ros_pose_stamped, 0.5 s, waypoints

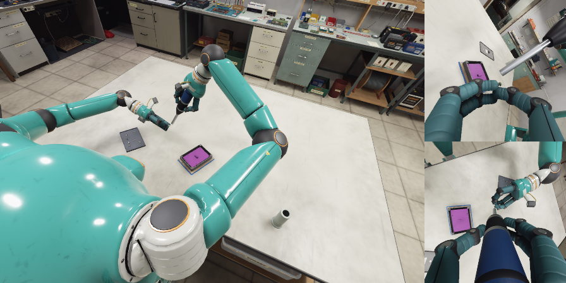R 488 -10 1069, 2 45 -89, 43 80 41, 27, tips 0 -22 144, 12 22 146, -12 22 146. L 474 63 921, 0 -94 -35, -61 -28 74, 0, tips 0 4 129, 12 -4 130, -12 -3 130. Base. Camera -33 -307 1530, 64 20 -74, 38 -92 8
right_pose: {position: {x: 0.4883, y: -0.0097, z: 1.0694}, orientation: {x: -0.215, y: -0.949, z: -0.227, w: 0.043}}
right_gripper: {position: 0.0269}
right_thumb: {thumb_x: 0.0000, thumb_y: -0.0224, thumb_z: 0.1443}
right_index: {index_x: 0.0115, index_y: 0.0216, index_z: 0.1462}
right_middle: {middle_x: -0.0115, middle_y: 0.0216, middle_z: 0.1458}
left_pose: {position: {x: 0.4738, y: 0.0630, z: 0.9211}, orientation: {x: 0.778, y: -0.267, z: 0.183, w: 0.539}}
left_gripper: {position: 0.0000}
left_thumb: {thumb_x: 0.0000, thumb_y: 0.0045, thumb_z: 0.1291}
left_index: {index_x: 0.0115, index_y: -0.0037, index_z: 0.1304}
left_middle: {middle_x: -0.0115, middle_y: -0.0035, middle_z: 0.1302}
base: {forward: 0.0000, left: 0.0000, turn_left: 0.000}

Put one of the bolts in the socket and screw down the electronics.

right_pose: {position: {x: 0.4771, y: 0.0013, z: 1.0693}, orientation: {x: -0.215, y: -0.949, z: -0.226, w: 0.042}}
right_gripper: {position: 0.0120}
right_thumb: {thumb_x: 0.0000, thumb_y: 0.0077, thumb_z: 0.1302}
right_index: {index_x: 0.0115, index_y: -0.0040, index_z: 0.1361}
right_middle: {middle_x: -0.0115, middle_y: -0.0030, middle_z: 0.1358}
left_pose: {position: {x: 0.4742, y: 0.0629, z: 0.9213}, orientation: {x: 0.699, y: -0.240, z: 0.216, w: 0.638}}
left_thumb: {thumb_x: 0.0000, thumb_y: 0.0017, thumb_z: 0.1276}
left_index: {index_x: 0.0115, index_y: -0.0009, index_z: 0.1286}
left_middle: {middle_x: -0.0115, middle_y: -0.0008, middle_z: 0.1286}
base: {forward: 0.0000, left: -0.0002, turn_left: 0.000}
